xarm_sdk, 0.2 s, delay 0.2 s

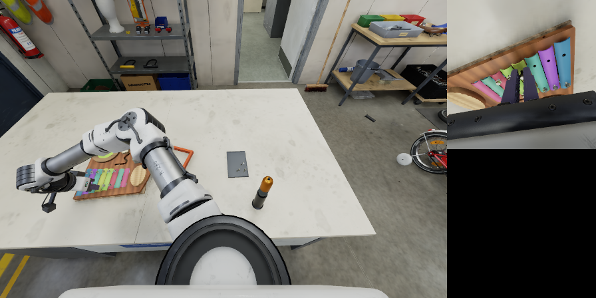R 541 534 51, 31 -2 -95, 6 100 0, 8. Base. Head 0 52. Camera 245 0 685, 62 0 -79, 0 -100 0
arm.set_servo_cartesian([541.4, 534.5, 50.8, -179.7, 18.0, 176.8])
arm.set_gripper_position(63)
base.move(0.0, 0.0, 0.0)
head.move(0.0, 52.0)

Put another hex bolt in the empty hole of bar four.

arm.set_servo_cartesian([541.1, 534.4, 45.7, -179.8, 18.1, 176.8])
arm.set_gripper_position(42)
base.move(0.0, 0.2, 0.0)
head.move(-0.1, 52.0)
